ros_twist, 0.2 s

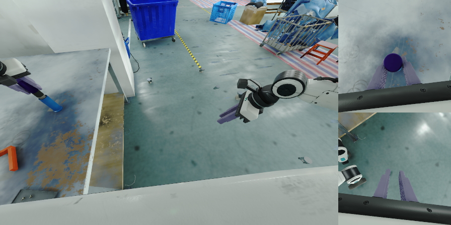R 404 -284 86, 21 27 -94, 78 -62 0, 24. L 622 607 156, 38 27 -88, 59 -81 0, 37. Base. Head -6 54. Camera 143 -7 531, 58 -6 -81, -10 -99 0

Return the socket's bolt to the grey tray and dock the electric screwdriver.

right_twist: {linear: {x: 0.000, y: 0.000, z: 0.000}, angular: {x: 0.00, y: 0.00, z: 0.00}}
right_gripper: {position: 0.024}
left_twist: {linear: {x: 0.000, y: 0.000, z: -0.003}, angular: {x: -0.03, y: 0.01, z: 0.01}}
left_gripper: {position: 0.066}
cmd_vel: {linear: {x: 0.000, y: 0.000}, angular: {z: 0.00}}
head: {pan: 0.00, tilt: 0.00}
